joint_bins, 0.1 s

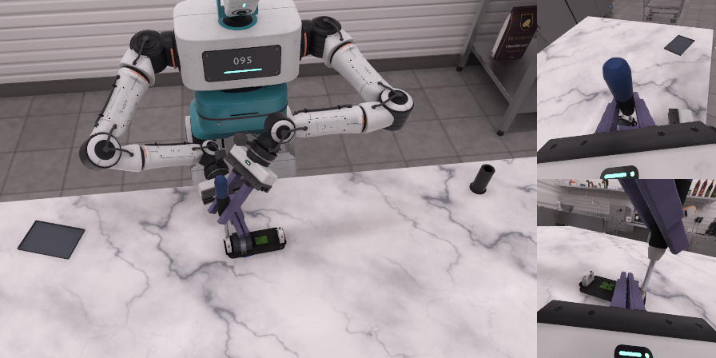R joints 70 30 -124 125 -29 -89 -68, 472 -52 816, 94 25 -22, 26 -97 0, 4. L joints 82 25 -84 110 62 -53 31, 477 -108 910, 36 -63 -68, -87 -49 0, 30. Torso joints 277. Base. Camera 1164 -101 1821, -65 11 -76, 16 99 0

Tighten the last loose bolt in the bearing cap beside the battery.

128 128 128 128 128 128 128 14 128 128 128 128 128 128 128 0 128 128 128 128
